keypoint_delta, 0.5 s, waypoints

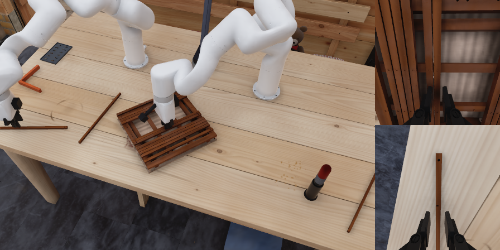R -716 1062 875, 0 100 0, -1 0 100, 26. L -95 1054 855, 1 100 -2, -50 2 86, 18. Camera 1122, -1 78 62, 100 1 0

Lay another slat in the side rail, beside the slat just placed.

R500500500 L501497500502500496497500504
